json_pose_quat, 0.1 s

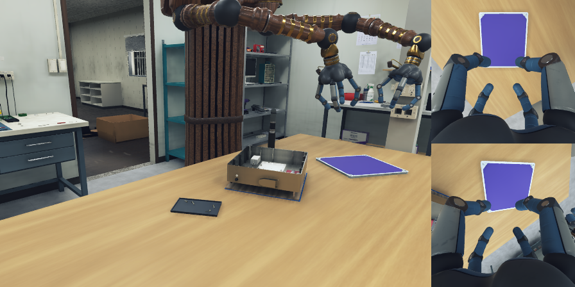R 653 301 1056, 4 34 -94, 78 57 24, 79, tips 0 -49 179, 50 0 179, 0 50 179, -50 0 179. L 688 576 1056, -4 -34 -94, -78 -57 24, 79, tips 0 50 179, 49 0 179, 0 -49 179, -50 0 179. Base. Camera 1654 -654 1198, -91 34 -25, 35 94 1
{"right": {"position": [0.653, 0.301, 1.056], "rotation": [0.055, -0.432, -0.885, -0.163], "gripper": 0.079, "thumb": [0.000, -0.049, 0.179], "index": [0.050, 0.000, 0.179], "middle": [0.000, 0.050, 0.179], "ring": [-0.050, 0.000, 0.179]}, "left": {"position": [0.688, 0.576, 1.056], "rotation": [0.165, 0.884, -0.433, 0.057], "gripper": 0.079, "thumb": [0.000, 0.050, 0.179], "index": [0.049, 0.000, 0.179], "middle": [0.000, -0.049, 0.179], "ring": [-0.050, 0.000, 0.179]}, "base": [0.000, 0.000, 0.000]}

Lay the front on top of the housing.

{"right": {"position": [0.653, 0.301, 1.052], "gripper": 0.080, "thumb": [0.000, -0.050, 0.179]}, "left": {"position": [0.688, 0.577, 1.052], "rotation": [0.165, 0.885, -0.433, 0.057]}}
